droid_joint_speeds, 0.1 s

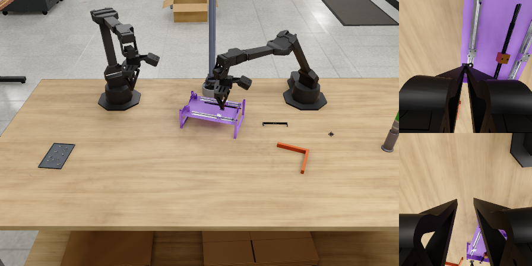R joints 29 -10 98 -2 91 -59, 336 -327 242, 4 -2 -100, -100 3 -4, 24. L joints 57 35 51 0 95 131, 343 35 156, 0 1 -100, -96 27 0, 3. Camera 1519 -42 956, -78 -1 -63, -1 100 -1

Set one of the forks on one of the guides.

[0.00, 0.00, 0.00, 0.00, 0.00, 0.00, 0.63, 0.12, 0.00, 0.15, 0.00, -0.18, 0.11, 1.00]
